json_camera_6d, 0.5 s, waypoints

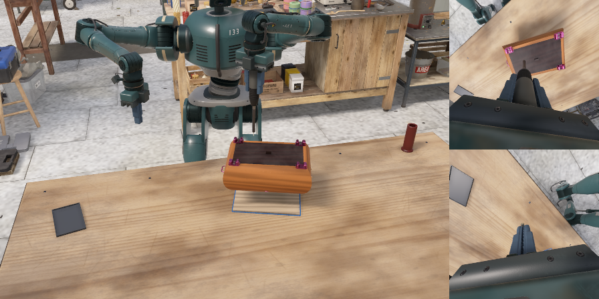R -300 -104 1554, 2 85 53, 36 -50 79, 2. L 93 -193 1403, 2 85 52, 81 29 -51, 32. Base. Camera 994, -3 -85 -53
{"right": {"position": [-0.300, -0.104, 1.554], "rotation": [-0.931, -0.176, 0.319, 0.364, -0.496, 0.789], "gripper": 0.002}, "left": {"position": [0.093, -0.193, 1.403], "rotation": [0.584, -0.437, 0.684, 0.812, 0.291, -0.507], "gripper": 0.032}, "base": [0.000, 0.000, 0.000]}

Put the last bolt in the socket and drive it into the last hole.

{"right": {"position": [-0.300, -0.104, 1.554], "rotation": [-0.931, -0.175, 0.319, 0.364, -0.496, 0.788], "gripper": 0.000}, "left": {"position": [0.093, -0.193, 1.403], "rotation": [0.583, -0.440, 0.683, 0.812, 0.290, -0.506], "gripper": 0.000}, "base": [-0.001, 0.009, -0.007]}
